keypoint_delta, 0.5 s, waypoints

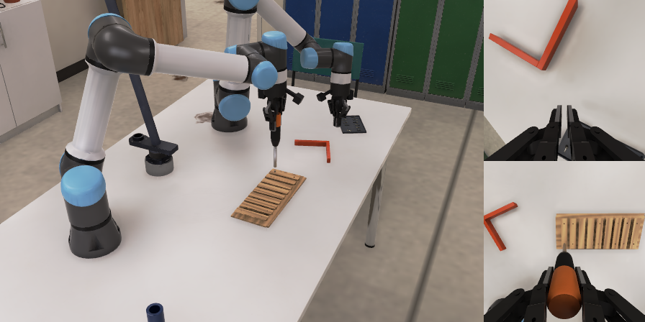R 97 797 1560, 2 100 1, -47 2 -88, 33. L 358 944 1850, -4 98 -21, -40 18 90, 8. Camera 1013, -1 52 85, 100 2 0

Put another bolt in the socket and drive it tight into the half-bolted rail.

R500499500491501484509500516 L554506551516501554504510540
